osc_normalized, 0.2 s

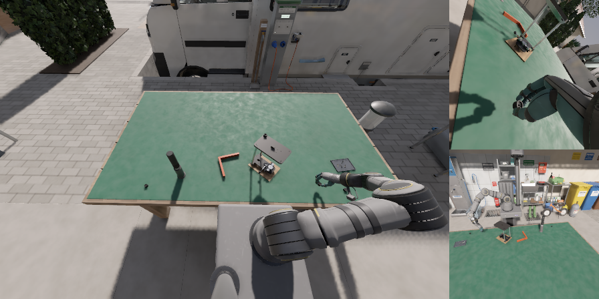R 325 -333 46, 0 0 -100, 72 70 0, 12, tips 12 26 105, 20 50 106, 6 50 106. Base. Head 1 55. Camera 11 159 785, 58 1 -82, 2 -100 0

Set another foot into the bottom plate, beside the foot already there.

[0.060, 0.146, 0.157, 0.000, 0.000, 0.000, 1.00, 0.000, 0.000, 0.000, 0.000, 0.000, 0.000, 0.000, 0.000, 0.000, 0.000, 0.000, 0.000, 0.000, 0.000]
